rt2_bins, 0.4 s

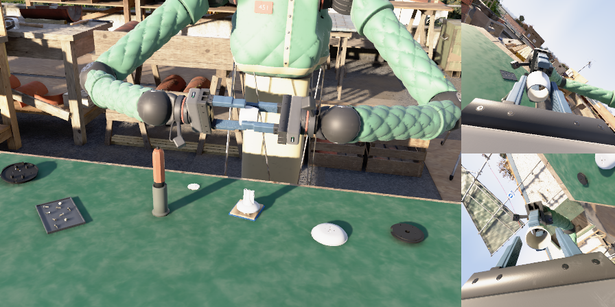R 792 -7 314, -1 100 0, -50 0 -87, 69. L 793 11 315, 0 -100 0, -87 0 50, 45. Base. Camera 1753 144 668, -89 -16 -42, -19 98 3

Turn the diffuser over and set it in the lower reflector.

0 128 131 128 128 128 128 96 128 128 128 128 128 128 172 128 128 128
